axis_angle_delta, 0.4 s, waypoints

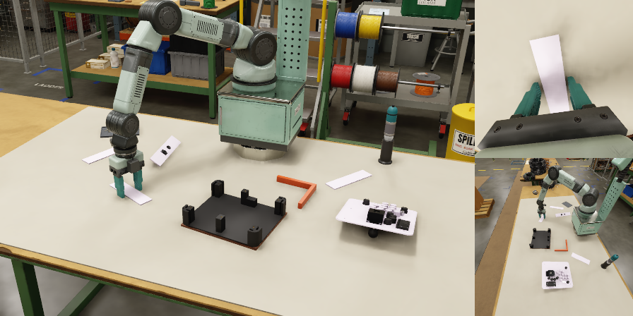R 442 -284 12, 0 0 -100, -91 42 0, 54. Camera 1645 509 829, -84 -31 -45, -34 94 0

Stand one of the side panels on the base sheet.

position: 0.0 0.0 -0.1; gripper: 1.4
